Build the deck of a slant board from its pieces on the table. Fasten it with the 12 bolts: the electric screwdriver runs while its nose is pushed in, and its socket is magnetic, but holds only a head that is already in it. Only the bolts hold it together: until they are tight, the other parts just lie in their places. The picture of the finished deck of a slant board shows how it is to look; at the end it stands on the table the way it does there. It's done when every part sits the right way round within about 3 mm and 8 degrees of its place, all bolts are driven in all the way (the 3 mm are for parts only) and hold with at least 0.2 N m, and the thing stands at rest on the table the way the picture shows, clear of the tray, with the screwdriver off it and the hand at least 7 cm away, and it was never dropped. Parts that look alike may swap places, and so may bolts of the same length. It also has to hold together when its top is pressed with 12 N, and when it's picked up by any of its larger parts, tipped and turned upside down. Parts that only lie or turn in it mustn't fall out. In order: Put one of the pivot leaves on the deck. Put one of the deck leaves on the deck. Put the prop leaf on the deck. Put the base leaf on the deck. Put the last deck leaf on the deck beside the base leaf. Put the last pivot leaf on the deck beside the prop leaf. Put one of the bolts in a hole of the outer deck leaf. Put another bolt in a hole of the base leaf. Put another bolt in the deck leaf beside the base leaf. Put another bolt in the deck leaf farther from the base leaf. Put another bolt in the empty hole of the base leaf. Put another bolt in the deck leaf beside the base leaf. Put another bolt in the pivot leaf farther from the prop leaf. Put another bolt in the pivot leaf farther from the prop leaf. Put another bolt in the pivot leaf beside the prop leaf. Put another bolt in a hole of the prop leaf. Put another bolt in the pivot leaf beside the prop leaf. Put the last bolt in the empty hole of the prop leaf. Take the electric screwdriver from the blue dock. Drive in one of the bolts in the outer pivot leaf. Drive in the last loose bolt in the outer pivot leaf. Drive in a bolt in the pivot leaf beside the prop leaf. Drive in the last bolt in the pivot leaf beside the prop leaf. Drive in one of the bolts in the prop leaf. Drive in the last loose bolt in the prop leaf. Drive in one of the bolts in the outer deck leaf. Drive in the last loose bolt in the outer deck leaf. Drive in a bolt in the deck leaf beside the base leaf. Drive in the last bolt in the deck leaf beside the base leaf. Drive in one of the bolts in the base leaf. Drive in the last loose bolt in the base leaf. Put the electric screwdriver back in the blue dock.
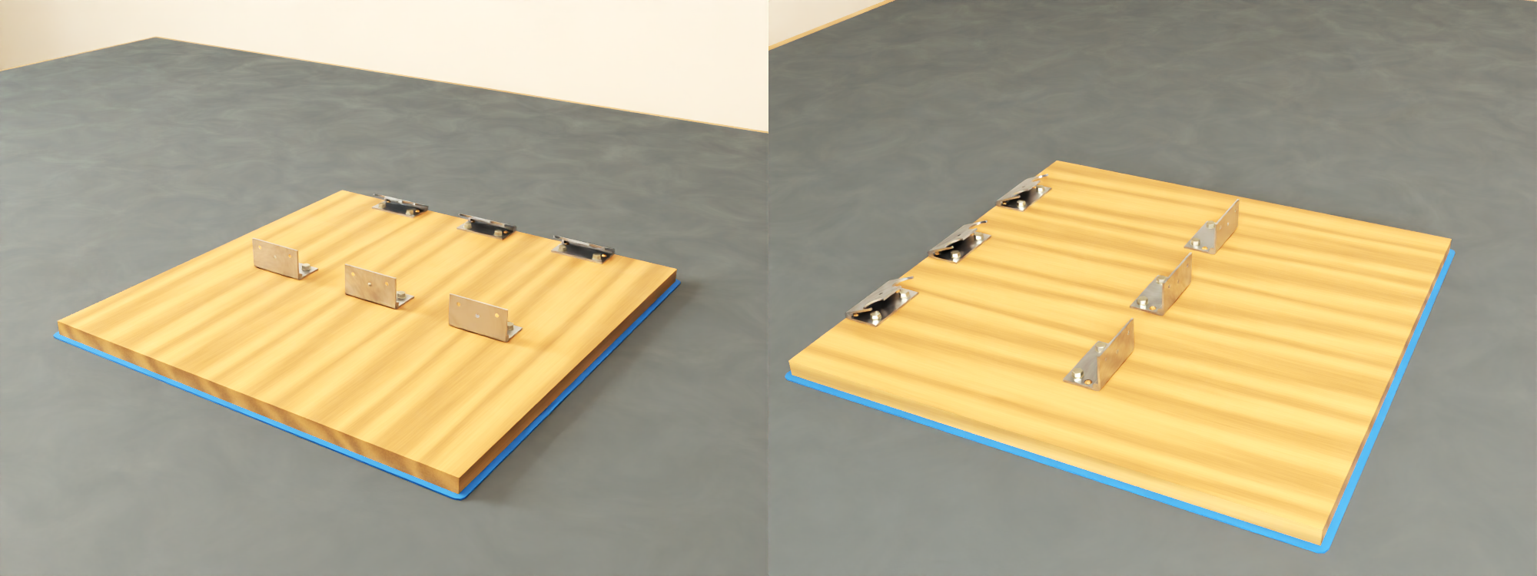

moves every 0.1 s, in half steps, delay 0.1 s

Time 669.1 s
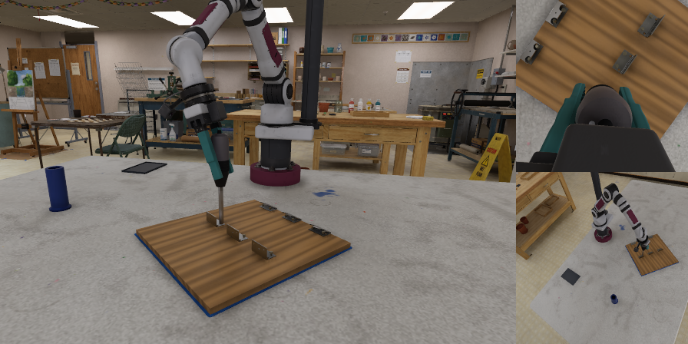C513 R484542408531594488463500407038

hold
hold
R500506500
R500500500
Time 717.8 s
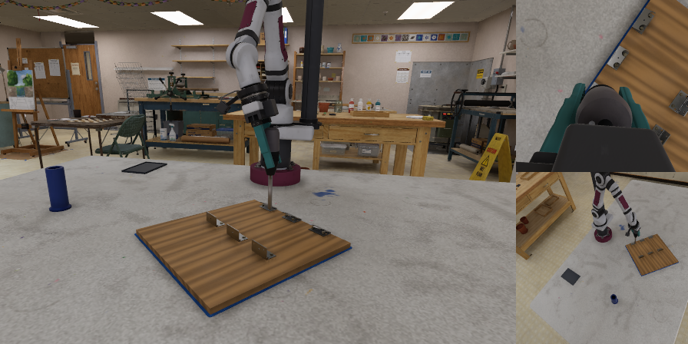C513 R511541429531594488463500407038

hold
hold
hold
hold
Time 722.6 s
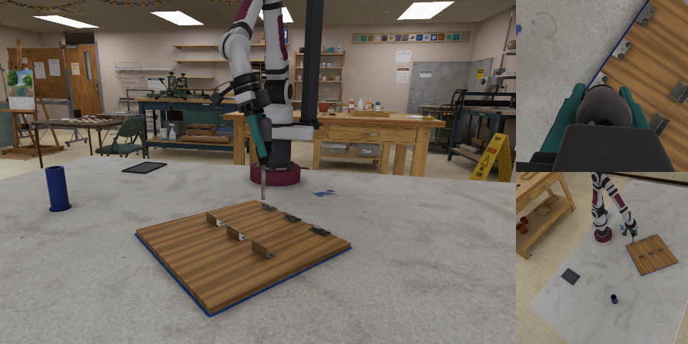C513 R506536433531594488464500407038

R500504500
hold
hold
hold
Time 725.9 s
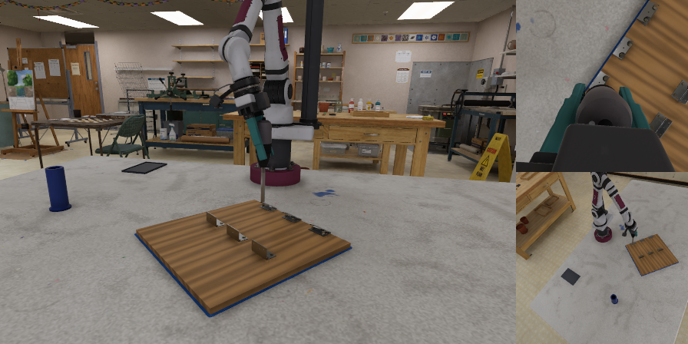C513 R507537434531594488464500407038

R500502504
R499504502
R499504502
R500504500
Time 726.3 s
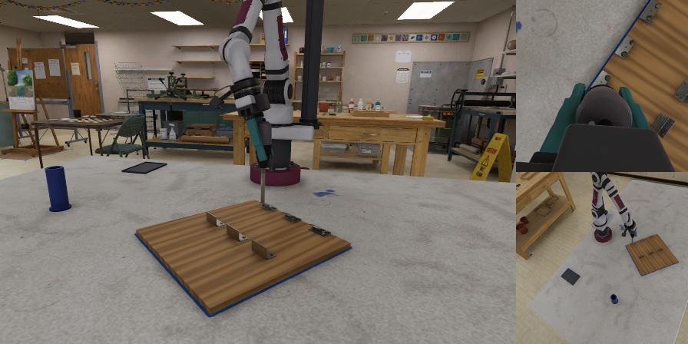C513 R506538435531594488464500407038

R500504500
hold
hold
hold
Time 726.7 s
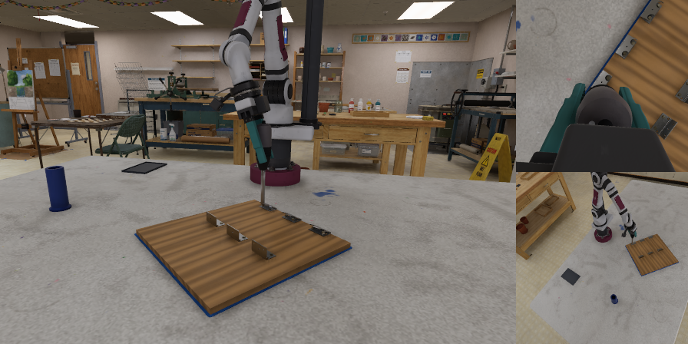C513 R507539435531594488464500407038

hold
hold
hold
hold
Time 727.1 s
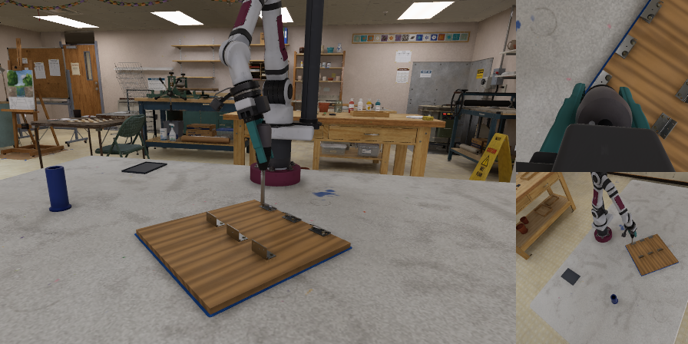C513 R507539435531594488464500407038

hold
hold
R497498501
hold
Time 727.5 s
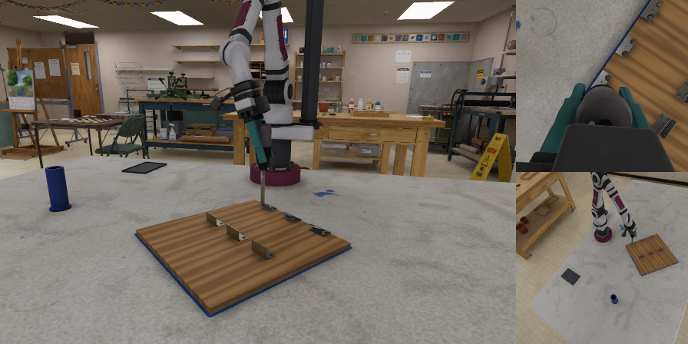C513 R506539435531594488464500407038

R496498498
hold
hold
R499498502
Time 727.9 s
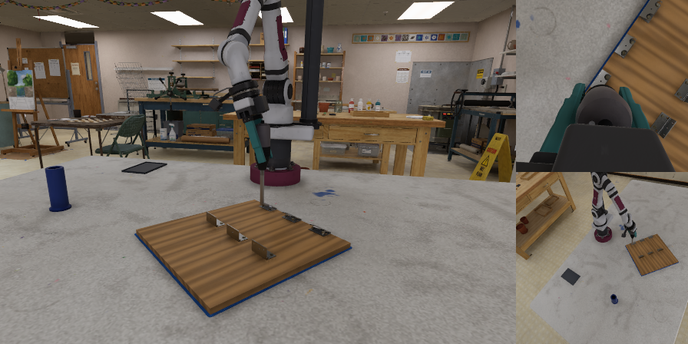C513 R506539435531594488464500407038

R499496502
R502496501
hold
R502500501
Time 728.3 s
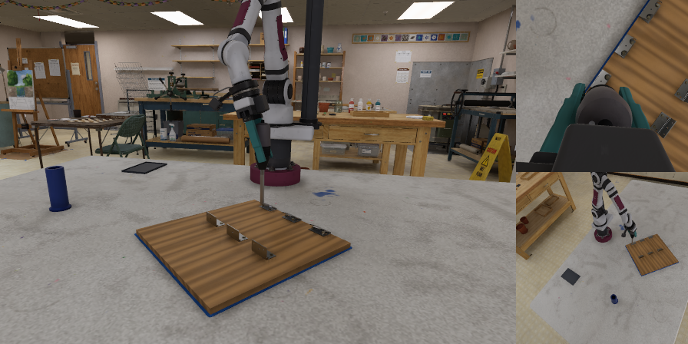C513 R506539435531594488464500407038

R502502501
hold
R498498499
R496498498
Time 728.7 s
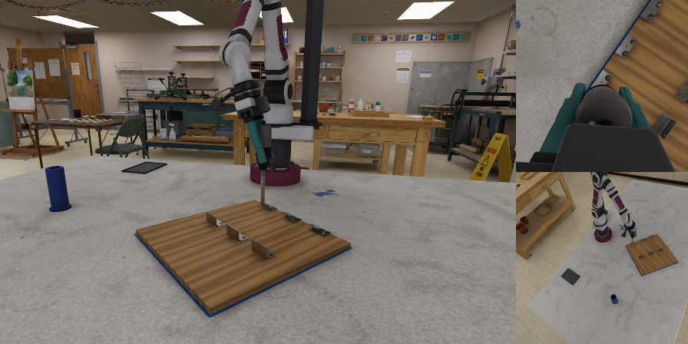C513 R507539435531594488464500407038

R497500497
R497498497
hold
R500496500
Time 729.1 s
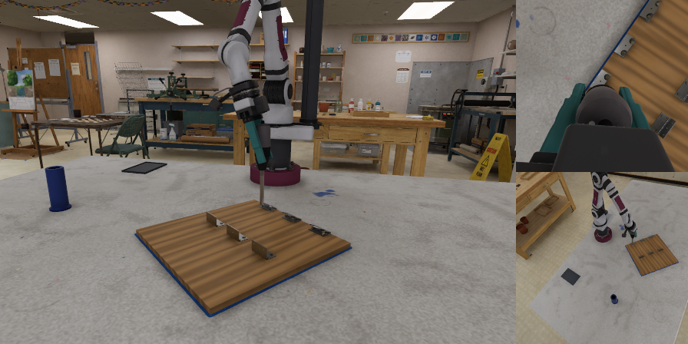C513 R506539434531594488464500407038

hold
R502496501
R503498503
R503500503
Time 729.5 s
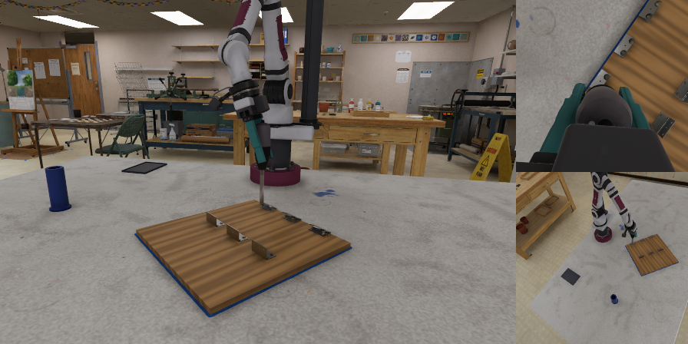C513 R506539434531594488464500407038

R502502501
hold
R500500500
hold
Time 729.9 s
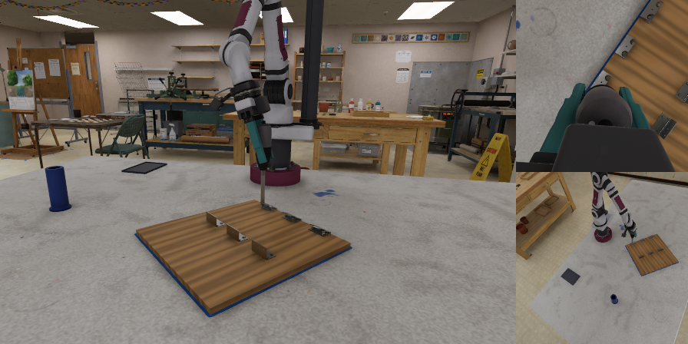C513 R507539435531594488464500407038

hold
hold
hold
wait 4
R499496502
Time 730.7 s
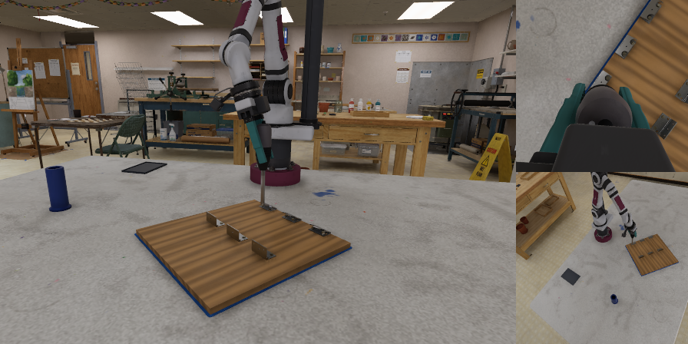C513 R507539435531594488464500407038

R499490502
R500488500
R501488498
R500490500
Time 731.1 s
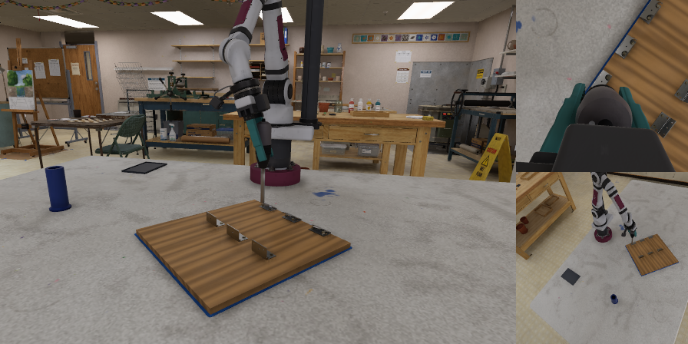C513 R506538435531594488464500407038

R500490500
R500488500
R500490500
R500494504
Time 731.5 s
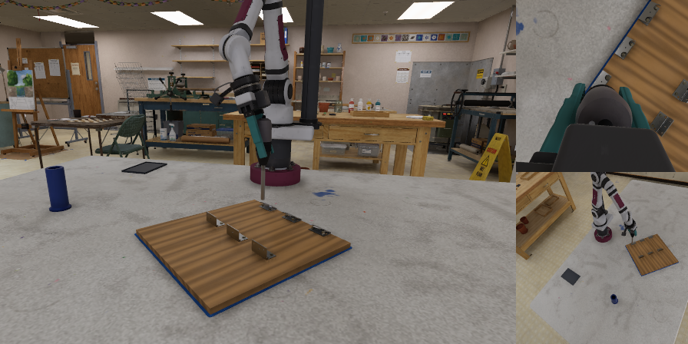C513 R507536435531594488464500407038

R499496506
R499498508
R499500506
R501498503
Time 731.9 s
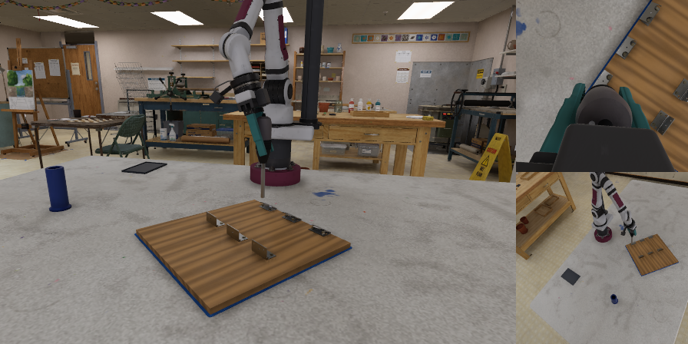C513 R506535436531594488464500407038

hold
R500498500
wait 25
R500500500
R500502496
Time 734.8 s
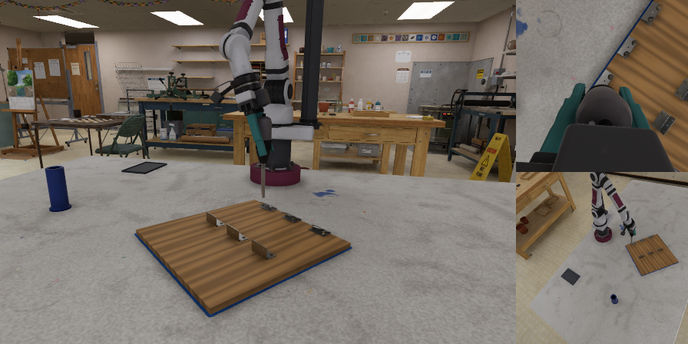C513 R507535436531594488464500407038

R499504493
R499506493
R501506494
R499504497
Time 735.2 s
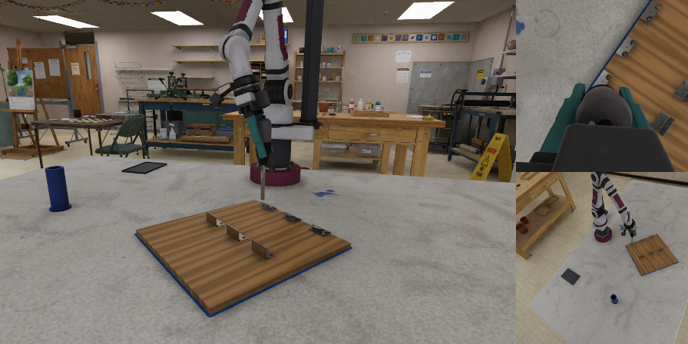C513 R507537435531594488464500407038

R498504499
R500504500
R500504500
R499504502
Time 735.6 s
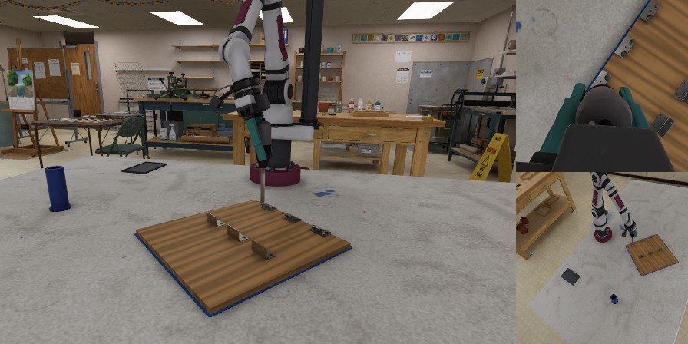C513 R506538435531594488464500407038

R499504502
R500504500
hold
R500500500
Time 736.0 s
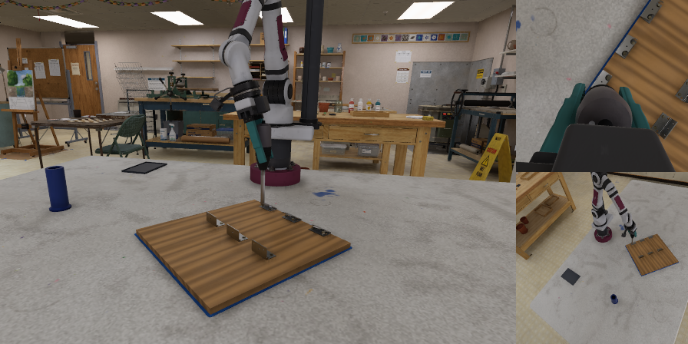C513 R506539435531594488464500407038

hold
hold
hold
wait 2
R500502500
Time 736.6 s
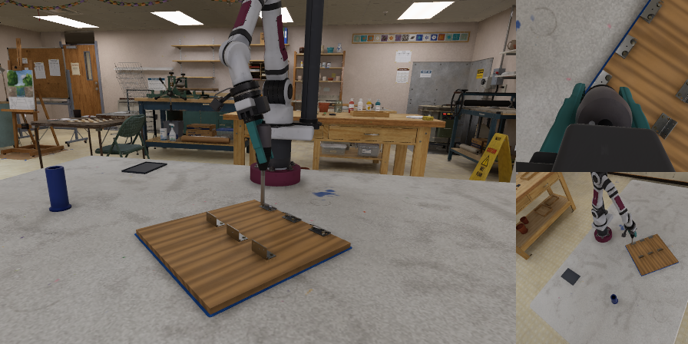C513 R506539435531594488464500407038

R500504500
R500506500
R500508500
hold
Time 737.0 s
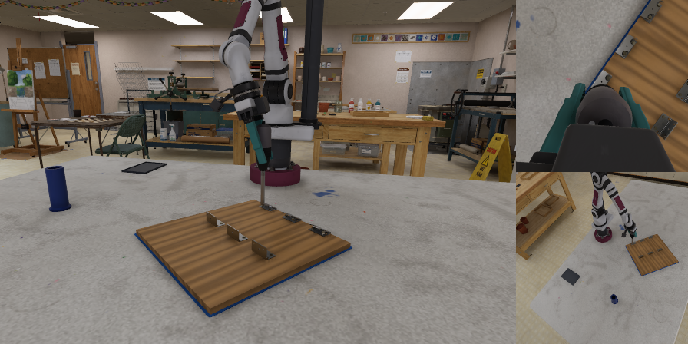C513 R506540435531594488464500407038

hold
hold
hold
R500504500
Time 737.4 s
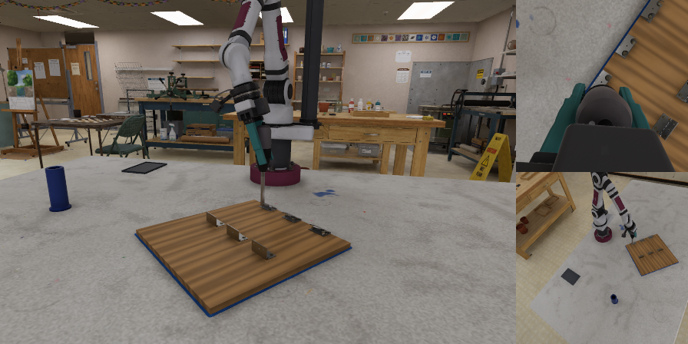C513 R506540435531594488464500407038

hold
R500506500
hold
hold
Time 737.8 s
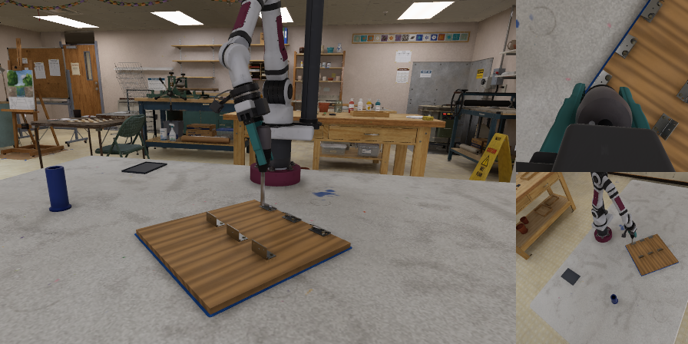C513 R506541435531594488464500407038

hold
R500506500
hold
hold
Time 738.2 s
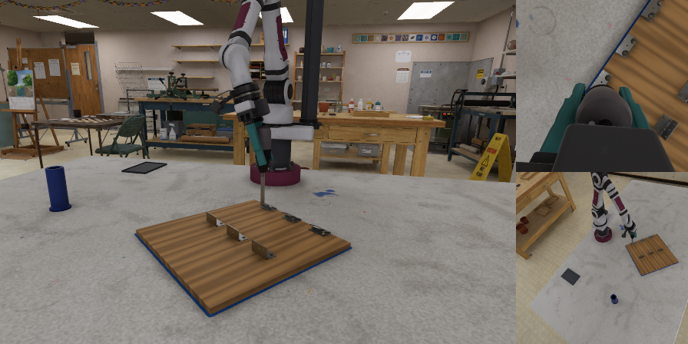C513 R506541435531594488464500407038

hold
R500506500
hold
R500506500
